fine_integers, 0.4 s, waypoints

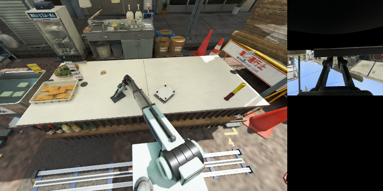R 694 409 23, -61 65 -45, -73 -69 0, 12. Base. Head -5 52. Camera 29 163 852, 61 -6 -79, -9 -100 0
69376,40934,2309,-21808,9379,13351,1197,0,0,0,-940,9155

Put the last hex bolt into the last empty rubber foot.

69361,40926,1965,-21814,9379,13346,596,0,15,0,-950,9153
